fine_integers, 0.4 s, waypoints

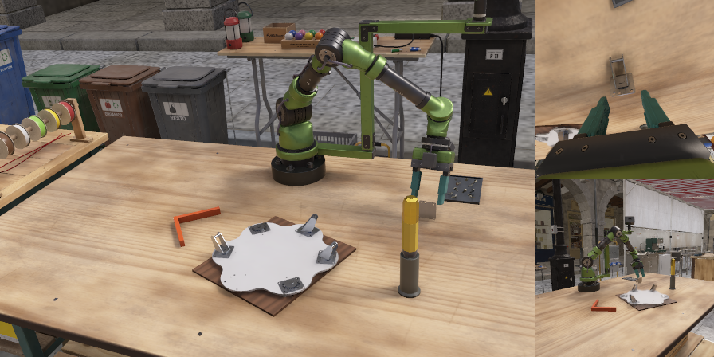R 181 420 66, 40 -5 -91, 12 99 0, 56. Camera 1436 589 783, -80 -39 -45, -39 92 -10
18109,42015,6645,1690,27203,-325,5624

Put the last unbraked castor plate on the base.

18026,41975,5616,1687,27204,-329,5624
